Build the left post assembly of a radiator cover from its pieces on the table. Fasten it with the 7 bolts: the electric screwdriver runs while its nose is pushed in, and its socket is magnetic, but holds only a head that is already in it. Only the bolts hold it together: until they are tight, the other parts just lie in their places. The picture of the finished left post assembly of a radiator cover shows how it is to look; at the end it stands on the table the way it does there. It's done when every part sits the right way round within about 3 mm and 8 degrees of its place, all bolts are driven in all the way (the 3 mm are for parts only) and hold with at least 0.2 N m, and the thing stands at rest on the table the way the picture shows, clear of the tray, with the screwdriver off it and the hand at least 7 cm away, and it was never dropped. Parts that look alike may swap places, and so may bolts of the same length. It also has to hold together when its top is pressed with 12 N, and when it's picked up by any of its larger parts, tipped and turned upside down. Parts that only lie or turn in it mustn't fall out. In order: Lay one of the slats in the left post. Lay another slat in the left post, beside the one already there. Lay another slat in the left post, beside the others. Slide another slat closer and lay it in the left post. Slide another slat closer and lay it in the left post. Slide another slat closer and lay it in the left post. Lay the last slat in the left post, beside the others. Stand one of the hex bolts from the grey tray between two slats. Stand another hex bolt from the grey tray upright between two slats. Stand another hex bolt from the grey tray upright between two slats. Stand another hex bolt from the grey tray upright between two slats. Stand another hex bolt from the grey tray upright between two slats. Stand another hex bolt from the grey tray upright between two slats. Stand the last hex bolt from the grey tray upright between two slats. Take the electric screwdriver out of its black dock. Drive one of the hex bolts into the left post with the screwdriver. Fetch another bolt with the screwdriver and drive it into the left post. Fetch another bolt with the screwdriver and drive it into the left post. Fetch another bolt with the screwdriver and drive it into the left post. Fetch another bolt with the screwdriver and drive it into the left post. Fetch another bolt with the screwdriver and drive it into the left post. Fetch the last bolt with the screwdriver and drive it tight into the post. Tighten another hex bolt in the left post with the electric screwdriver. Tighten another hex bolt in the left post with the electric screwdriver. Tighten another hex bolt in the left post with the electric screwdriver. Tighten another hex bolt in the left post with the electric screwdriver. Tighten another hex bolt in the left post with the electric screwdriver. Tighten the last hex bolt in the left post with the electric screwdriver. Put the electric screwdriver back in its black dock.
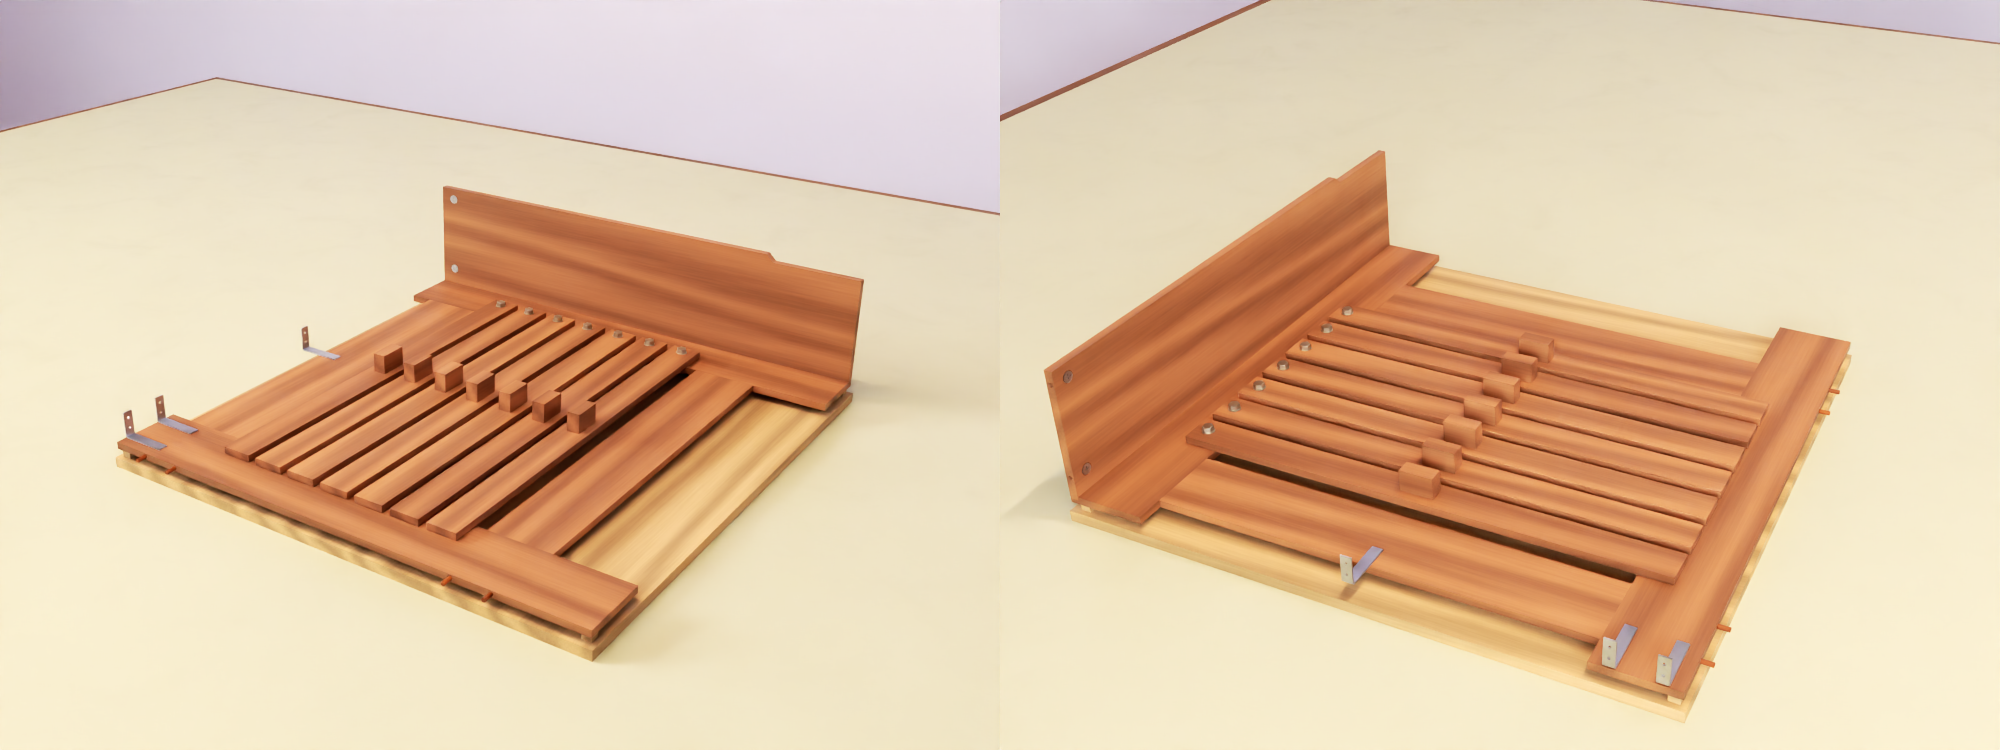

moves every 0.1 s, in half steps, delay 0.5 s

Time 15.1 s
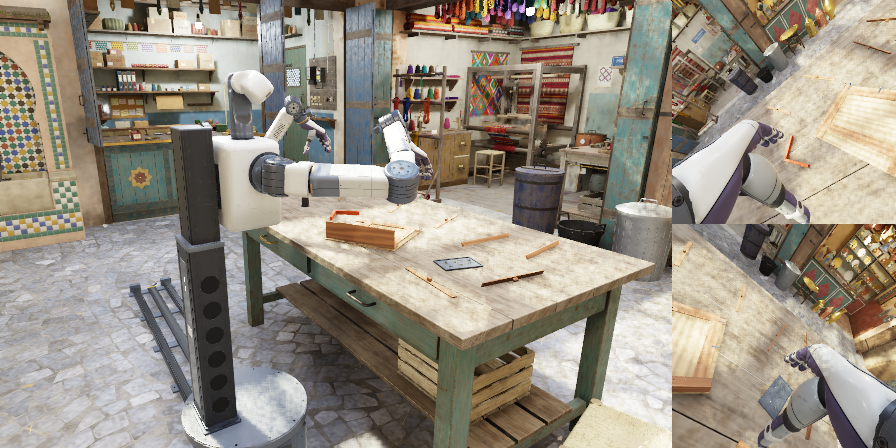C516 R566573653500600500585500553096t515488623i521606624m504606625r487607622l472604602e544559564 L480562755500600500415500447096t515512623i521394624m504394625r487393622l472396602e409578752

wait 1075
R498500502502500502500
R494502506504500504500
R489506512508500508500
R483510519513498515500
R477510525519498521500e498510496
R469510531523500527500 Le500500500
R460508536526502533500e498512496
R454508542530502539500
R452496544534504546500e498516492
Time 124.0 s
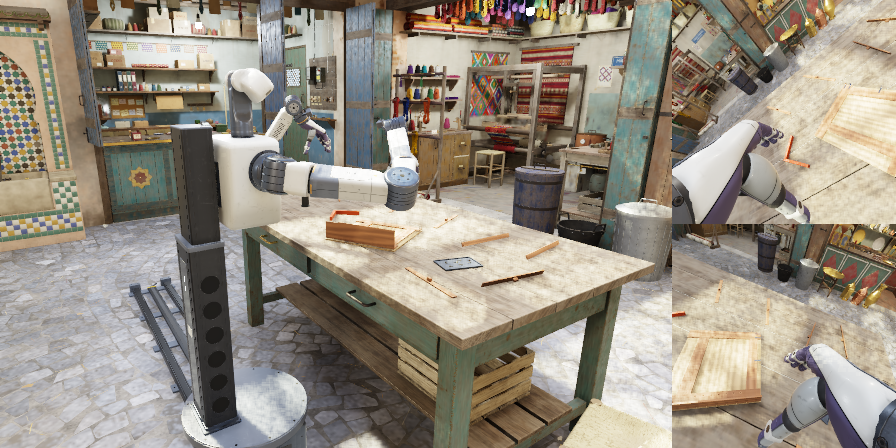C516 R553576665468591526583513554096t515488623i521606624m504606625r487607622l472604602e544564563 L480562755500600500415500447096t515512623i521394624m504394625r487393622l472396602e409577752

R477428527542518594500e491536488
R495420518541520602500e489538487
R518414507541520606500e489536485
R540414494539520610500e487538483
R565420483539518612500e487536483
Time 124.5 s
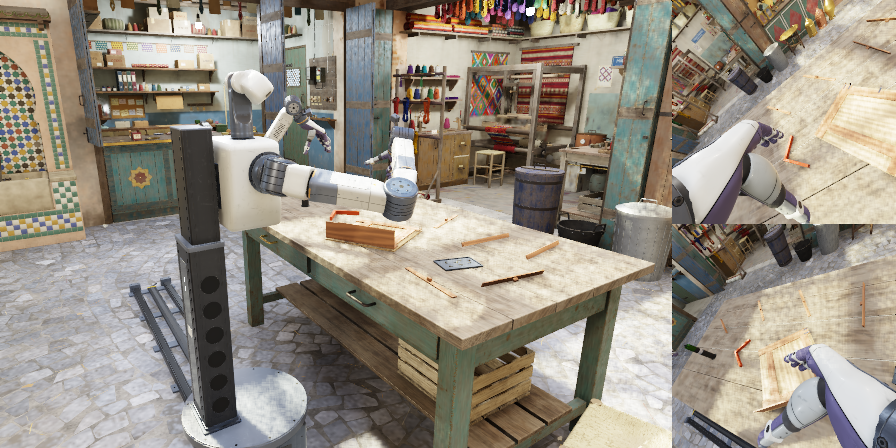C516 R538566677429543556571542557096t515488623i521606624m504606625r487607622l472604602e543571562 L480562755500600500415500447096t515512623i521394624m504394625r487393622l472396602e409578752

R587432472539520610500e485532479
R604450463537522606500e485532477
R614470453535524600500e485526477
R621494448532528594500
R623520444526532587500
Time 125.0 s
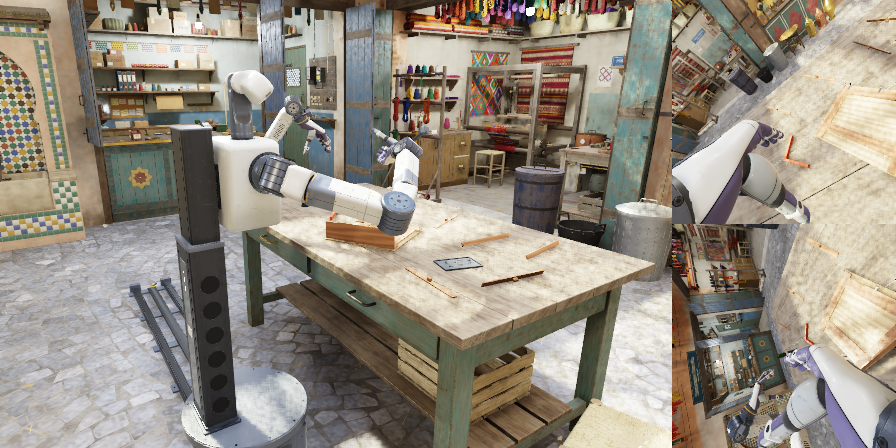C516 R542541680443455568528568568096t515488623i521606624m504606625r487607622l472604602e540580558 L480562755500600500415500447096t515512623i521394624m504394625r487393622l472396602e409578752

R619546442518536583500
R607570443508536576500e488504467
R593592444498536574500e487504469
R579618444488536576500e487504471
R559632443480532575500e487502471
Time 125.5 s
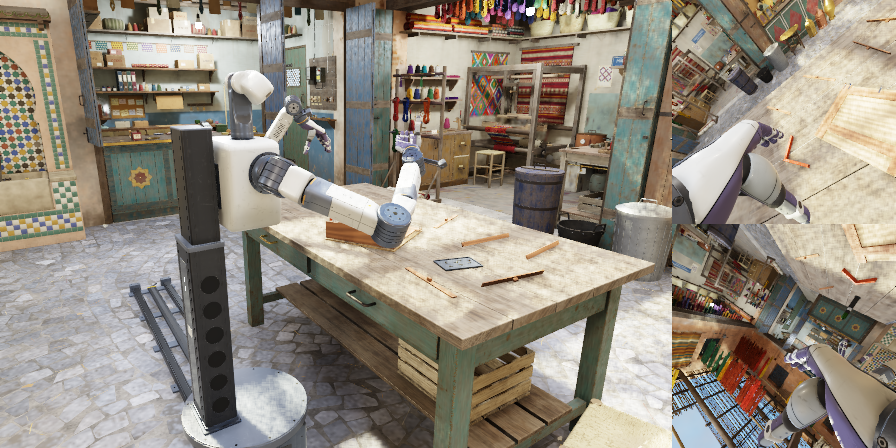C516 R569530670511416553491552585096t515488623i521606624m504606625r487607622l472604602e536587552 L480562755500600500415500447096t515512623i521394624m504394625r487393622l472396602e409578752

R535642444474526573500e487500471
R513646445472522573500e487498473
R495646442470518573500e489498475
R481638439470516573500e491498480
R471626433472514573500e491496482
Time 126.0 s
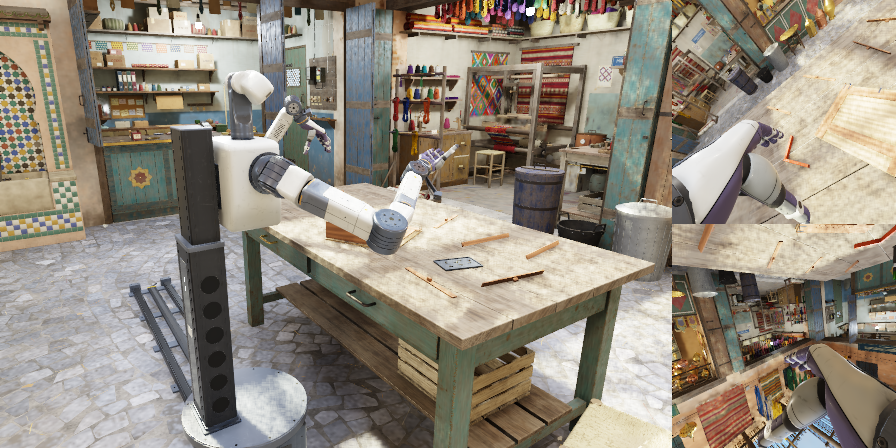C516 R600555653581451532488540591096t515488623i521606624m504606625r487607622l472604602e533589545 L480562755500600500415500447096t515512623i521394624m504394625r487393622l472396602e409578752

R465610430476514575500
R461592428480514573500e495496486
R459574430485516571500
R461556434491518570500
R463536438495520566500e496498494
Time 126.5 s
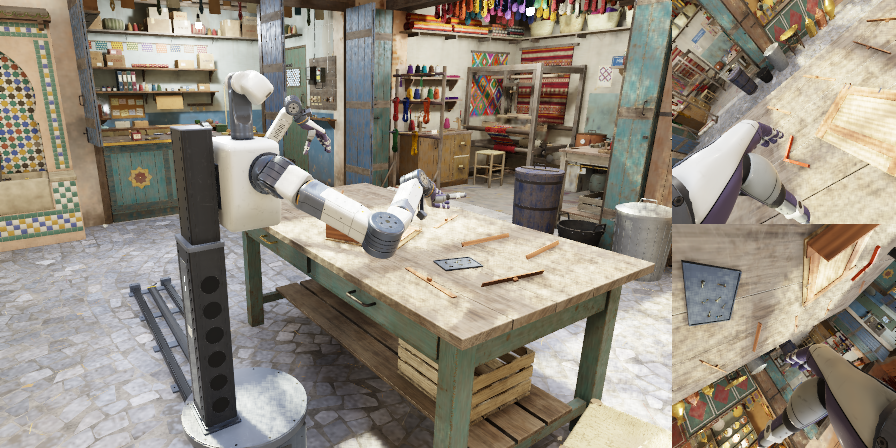C516 R601594637596518520473551582096t515488623i521606624m504606625r487607622l472604602e529589538 L480562755500600500415500447096t515512623i521394624m504394625r487393622l472396602e409578752

R465522442499520564500
R468510450501520558500
R474498455501520554500
R476490461504516548500e500500502
R478486467504514542500
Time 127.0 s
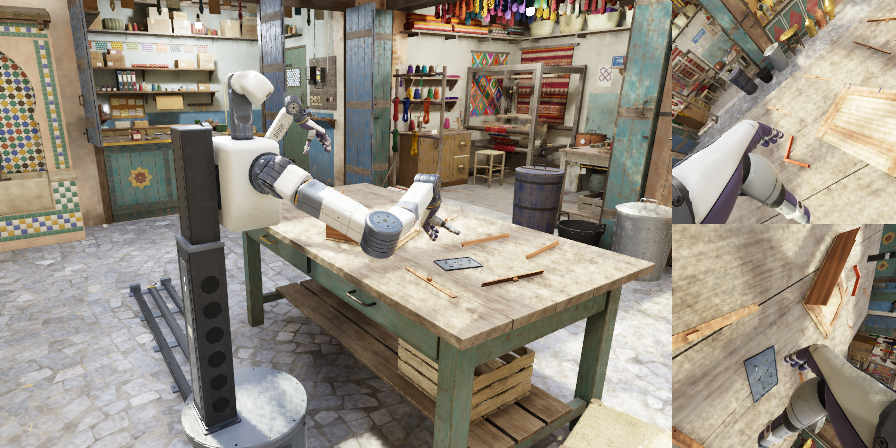C516 R590617618568574503454539580096t515488623i521606624m504606625r487607622l472604602e528588533 L480562755500600500415500447096t515512623i521394624m504394625r487393622l472396602e409578752

R481486471504512536500
R485486477504510532500
R489486481503508526500
R491490488503506518500
R494492490501504512500
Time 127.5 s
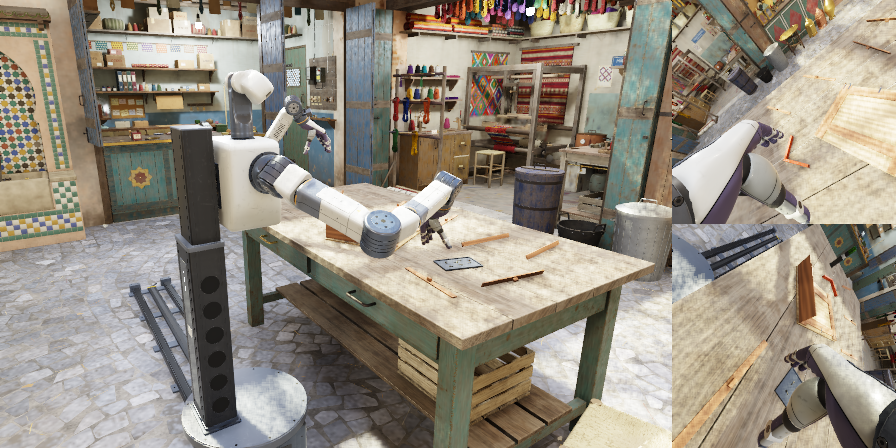C516 R580618606525597497454514588096t515488623i521606624m504606625r487607622l472604602e527587532 L480562755500600500415500447096t515512623i521394624m504394625r487393622l472396602e409578752

R496496494
R498498498500500502500
hold
hold
hold
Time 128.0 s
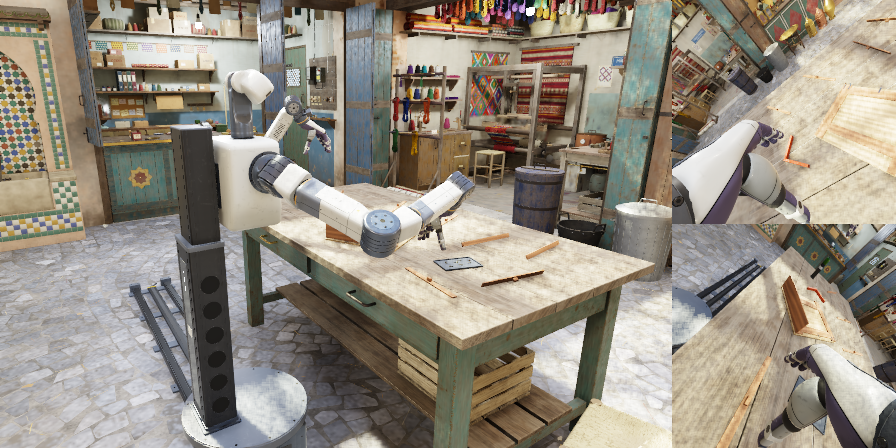C516 R575615601502600500459501591096t515488623i521606624m504606625r487607622l472604602e527586532 L480562755500600500415500447096t515512623i521394624m504394625r487393622l472396602e409578752

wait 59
Ri499500500m500493500r500499500
Ri497500500m500467494r500480501l501492504
Ri495500500m501445473r501448487l503463506
Ri495500500m502450457r502438457l507439486
Rm502473461r502459447l506447460
Rl505474456
Rm500497492r501499488l501497474
Rm500499495r500500498l500500492
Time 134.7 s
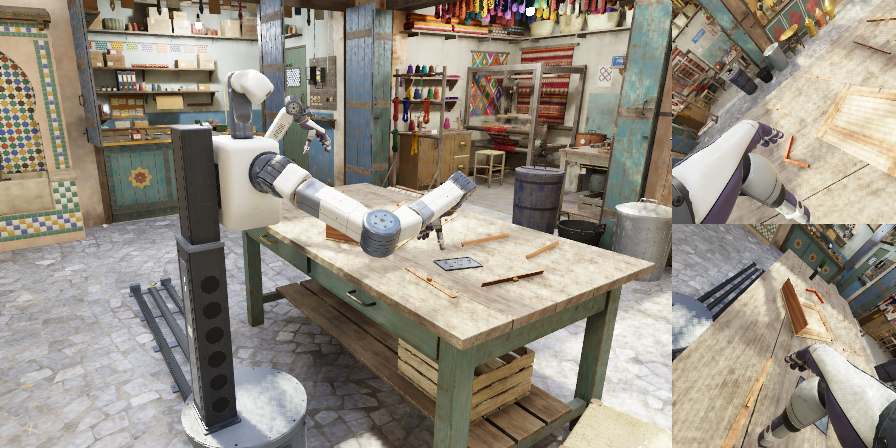C516 R575615600500600500459500591096t515488623i520606624m504594625r488601622l472603603e527586532 L480562755500600500415500447096t515512623i521394624m504394625r487393622l472396602e409578752

Rm500500496r500500498l500500498
Rl500500498
Rr500500498
Rr500500498l500500498
Rl500500498
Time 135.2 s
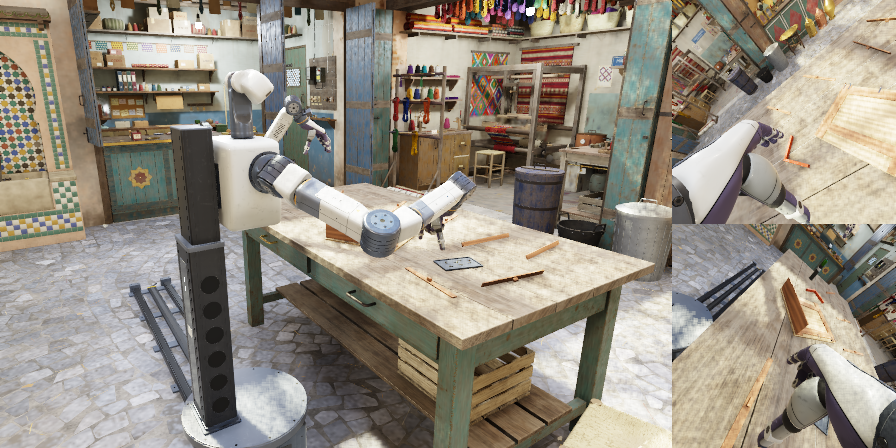C516 R575615600500600500459500591072t515488623i515605624m506543578r490540569l479538565e527586532 L480562755500600500415500447096t515512623i521394624m504394625r487393622l472396602e409578752

Rt500505502i500494502 L498500502
R500502500 L488502509500496500500e478494505
R500506500t500510501i500491501 L475504521500492500500e450484508
R500512502t500506500i500495500 L456508534500486500500e420474508
R500518502t500510500i500491500 L444510543500484500500e398466505
R498530500t500511500i500489500 L436512549500480500500e386460499
R500540498t500512500i500488500 L433512553500478498500
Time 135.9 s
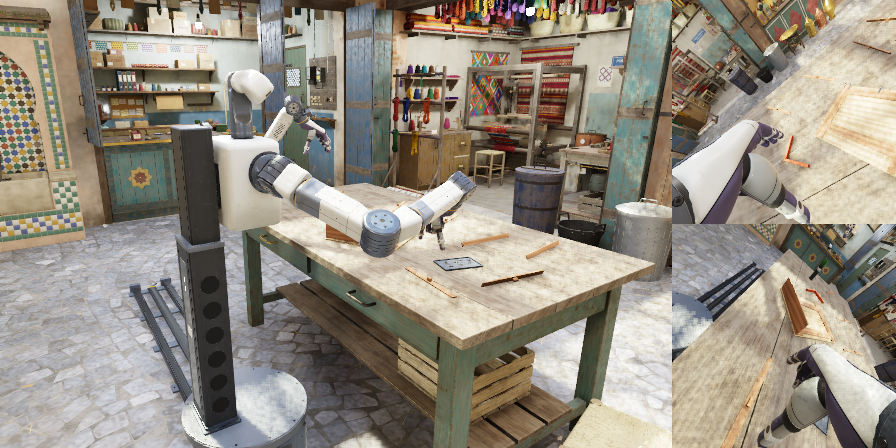C516 R575615600500600500459500591070t515489623i515604624m506543574r490540566l478539560e527586532 L480562755500600500415500447096t515512623i521394624m504394625r487393622l472396602e409578752

R500552498t500512500i500489500 L436514549500480498500e405470483
R500562500t500511500i500489500 L442520545500482500500
R500564500t500510500i500490500 L460528532500488500500
R500562500t500508500i500495500 L479536519500494500500
R500552500t500502500i500496500 L494534508
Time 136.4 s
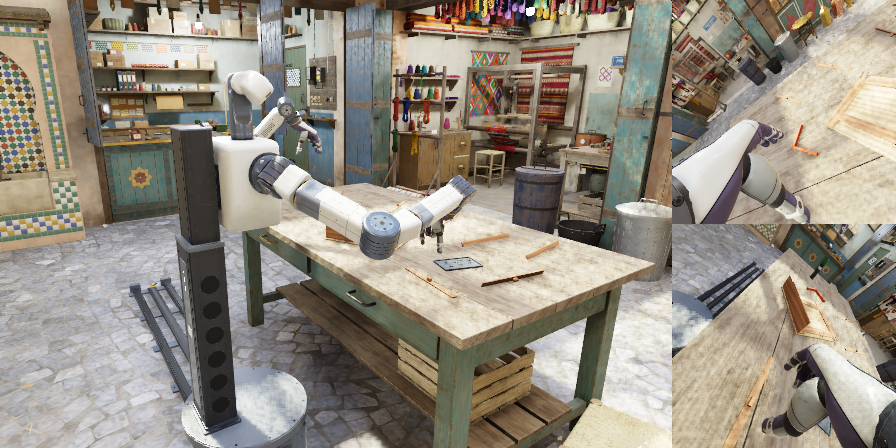C516 R575619601500600500459500591049t515503625i515590626m506543574r490540566l478539560e527588532 L469564764499600500422500437096t515512623i521394624m504394625r487393622l472396602e388571754

R500536500t500502500 L498526502
R502518500t500503499i500493499l501500499 L500514500
R500506500t500509498i501489498m500500497r500500497l501500497
Rt500501500i500501500m500501500r500501500l501500500
Rt500498501m500500501r500500501l500500501
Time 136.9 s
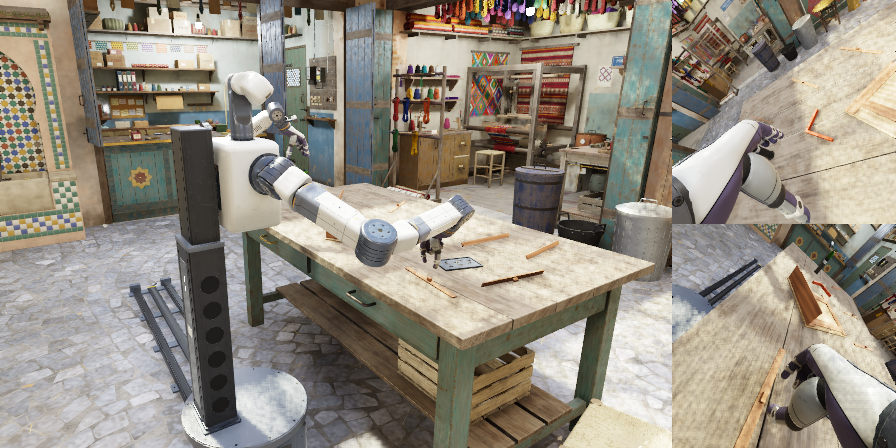C516 R575632600500600500459500591026t515518625i515574626m506543574r490540566l478539560e524593532 L457569774500600500431500428096t515512623i521394624m504394625r487393622l472396602e368564749

hold
R500500500
hold
hold
hold
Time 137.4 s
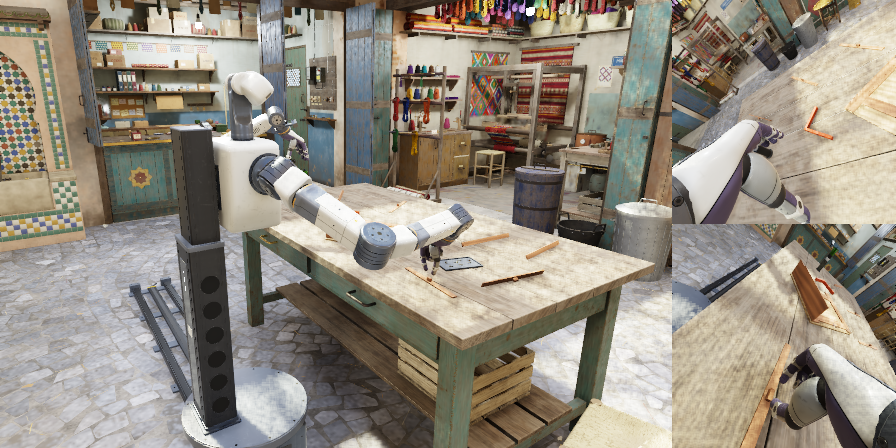C516 R575639600500600500459500591014t515526623i516566625m506543572r490540564l479539558e524595532 L456574774500600500431500427096t515512623i521394624m504394625r487393622l472396602e365562748

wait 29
R500504498
R502510496
R502518496
R502526498
R502526500
R500520502
R498512502
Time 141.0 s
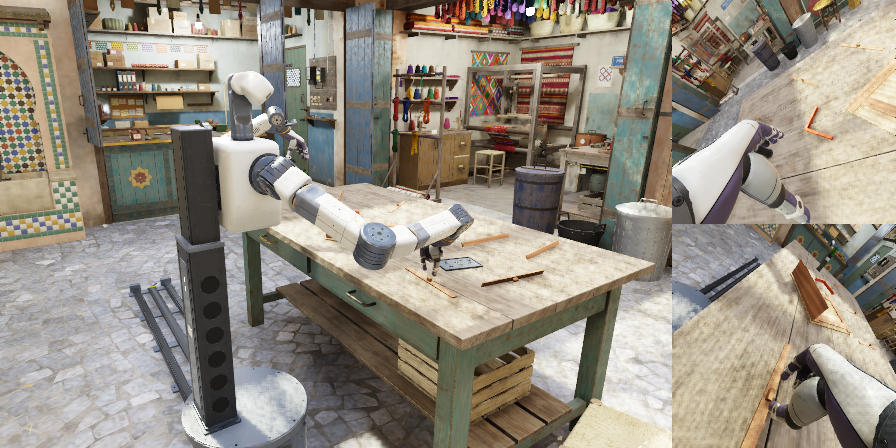C516 R575639600500600500459500591021t515522625i515572625m506543574r490540566l479539560e524595532 L456574774500600500431500427096t515512623i521394624m504394625r487393622l472396602e365562748

R498508500
hold
hold
hold
hold
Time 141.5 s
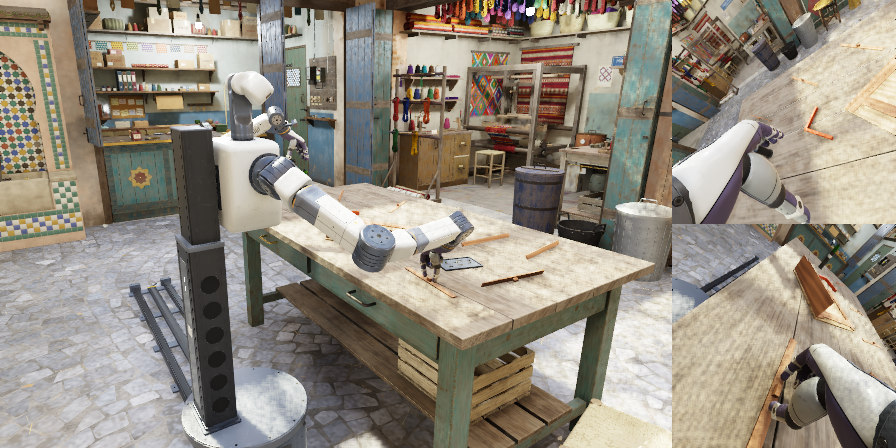C516 R575645600500600500459500591021t515522625i515572625m506543574r490540566l479539560e523597533 L456574774500600500431500427096t515512623i521394624m504394625r487393622l472396602e365562748

Ri499500500
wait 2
R502500500
R502498500t500506500i500495500
hold
Rt500506500i500494500
Rt500505500i500494500
Rt500505500i501494500
Rt500505500i501494500
Rt500505500i501494500
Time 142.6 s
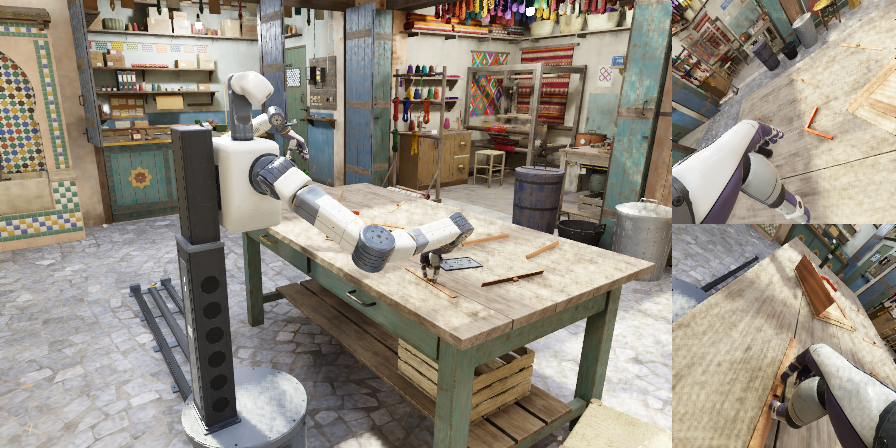C516 R575645600500600500459500591017t515525625i515570626m506543574r490540566l479539560e523597533 L456574774500600500431500427096t515512623i521394624m504394625r487393622l472396602e365562748

Rt500503499i500497499
Rt500507498i501493498m500500499r500500499l500500499
Rt501511496i502489496m500500497r500500497l501500497
Rt501512496i502489496
Rt501513496i502487496m500500497r500500497l501501497
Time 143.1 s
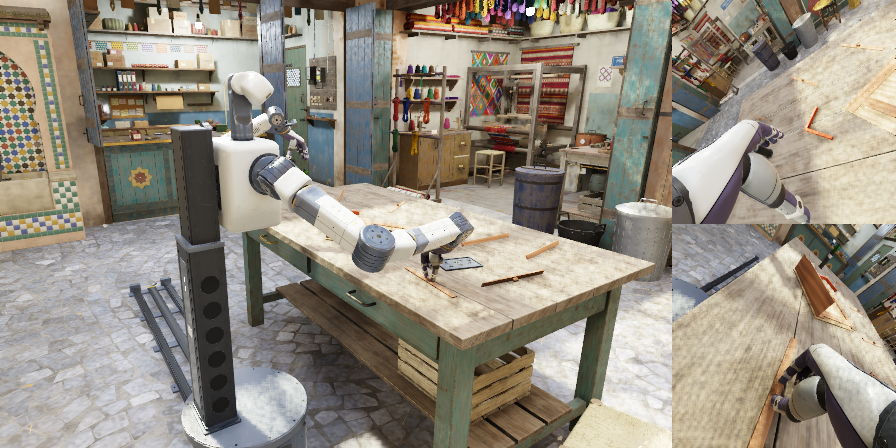C516 R575645600500600500459500591006t515532625i516562626m506543574r490540566l479539560e523597533 L456574774500600500431500427096t515512623i521394624m504394625r487393622l472396602e365562748

Ri501488496m500500497r500500497l501500497
Rm500500497r500500497l500500498
Rm500500497r500500497l500500498
Rm500500497r500501497l500500498
Rm500500497l500501498
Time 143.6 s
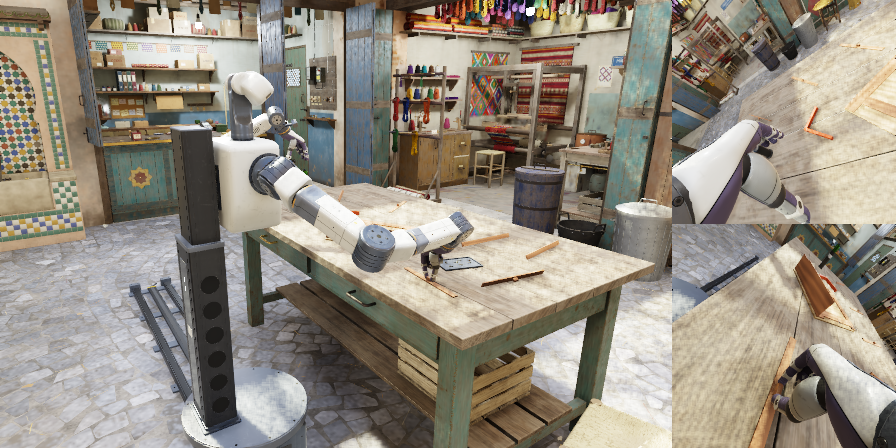C516 R576645600500600500459500591004t515533624i516561625m506543572r490540563l479539557e523597533 L456574774500600500431500427096t515512623i521394624m504394625r487393622l472396602e365562748

R500496500m500500497r500501498l500501498
R500492500m500500497r500501498
R500484500l500501499
R500478500m500501498r499501499l500501499
R500470500r499501499
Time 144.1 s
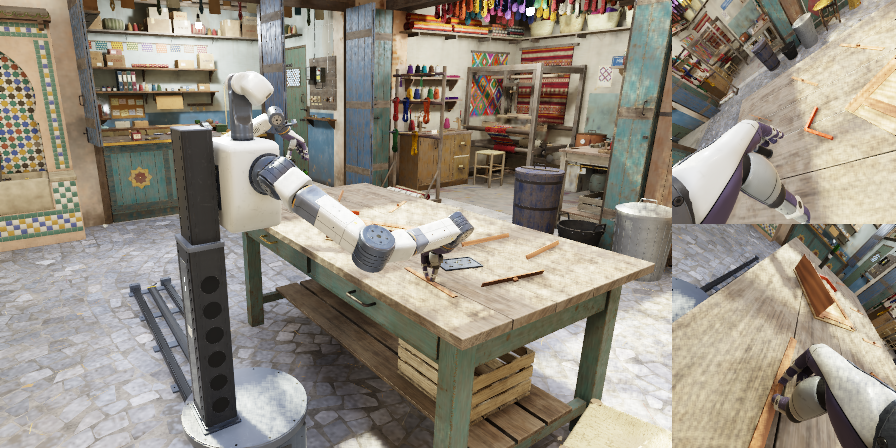C516 R575645600500600500459500591005t515533624i515560625m506544567r490540559l479539553e523597533 L456574774500600500431500427096t515512623i521394624m504394625r487393622l472396602e365562748

R500468500r500501499l500501499
R500476498r500502499
hold
hold
R500500500502500500500
